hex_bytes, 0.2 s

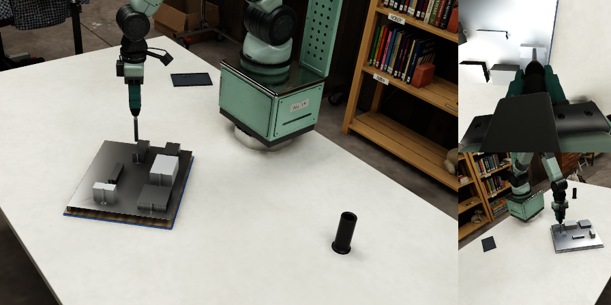R -207 722 1271, 0 100 -1, -12 1 99, 33. Camera 1687, 4 57 82, 100 -7 0

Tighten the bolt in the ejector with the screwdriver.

76590C7F680B7EAAE1FFF
